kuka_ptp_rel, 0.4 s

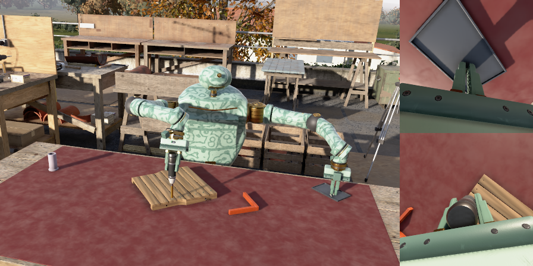R joints 130 31 -103 84 -122 98 -142, 681 -192 175, 36 -10 -93, -26 -96 0, 32. L joints 108 69 -96 69 123 -100 12, 561 548 16, 0 0 -100, 33 94 0, 6. Torso joints 148. Base. Camera 2092 -129 826, -94 3 -33, 2 100 3

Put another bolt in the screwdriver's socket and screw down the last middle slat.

R: PTP_REL {A1 -1.15, A2 0.28, A3 -0.16, A4 0.48, A5 -0.51, A6 -1.09, A7 0.94}
R: GRIP(0.0)
L: PTP_REL {A1 -0.12, A2 -0.50, A3 0.18, A4 -1.42, A5 0.17, A6 -0.20, A7 -0.83}
L: GRIP(0.0)
